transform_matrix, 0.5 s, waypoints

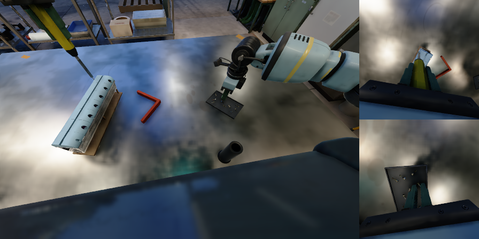R 554 -286 779, -1 0 -100, 75 -66 -1, 10. L 676 280 1028, 0 -1 -100, 0 -100 1, 30. Base. Camera 209 -11 1204, 51 -9 -85, -17 -99 0
right matrix: 0.661 0.751 -0.006 0.554 0.751 -0.661 0.005 -0.286 0.000 -0.007 -1.000 0.779; gripper: 0.010
left matrix: 1.000 -0.003 -0.001 0.676 -0.003 -1.000 -0.013 0.280 -0.001 0.013 -1.000 1.028; gripper: 0.030
base: 0.000 0.000 0.000

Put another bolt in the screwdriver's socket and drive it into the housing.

right matrix: 0.660 0.751 -0.005 0.554 0.751 -0.660 0.005 -0.287 0.000 -0.007 -1.000 0.774
left matrix: 1.000 0.004 -0.003 0.676 0.004 -1.000 -0.009 0.280 -0.003 0.009 -1.000 1.022; gripper: 0.000
